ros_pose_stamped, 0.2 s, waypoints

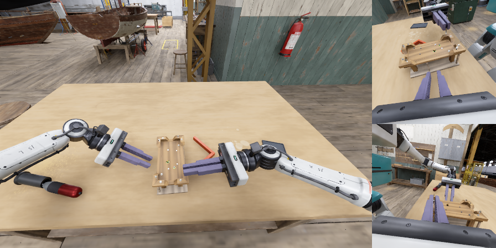R 360 -13 882, -8 99 -10, 100 8 0, 6. L 441 140 804, -7 -76 -65, -100 9 0, 20. Base. Camera 153 -3 1274, 73 -2 -68, -3 -100 0
right_pose: {position: {x: 0.3597, y: -0.0129, z: 0.8819}, orientation: {x: -0.503, y: -0.546, z: -0.453, w: 0.493}}
right_gripper: {position: 0.0060}
left_pose: {position: {x: 0.4411, y: 0.1403, z: 0.8040}, orientation: {x: 0.613, y: -0.669, z: 0.284, w: 0.311}}
left_gripper: {position: 0.0203}
base: {forward: 0.0000, left: 0.0000, turn_left: 0.000}

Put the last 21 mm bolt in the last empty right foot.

right_pose: {position: {x: 0.3598, y: -0.0131, z: 0.8795}, orientation: {x: -0.504, y: -0.547, z: -0.452, w: 0.493}}
right_gripper: {position: 0.0001}
left_pose: {position: {x: 0.4411, y: 0.1404, z: 0.8042}, orientation: {x: 0.613, y: -0.669, z: 0.284, w: 0.311}}
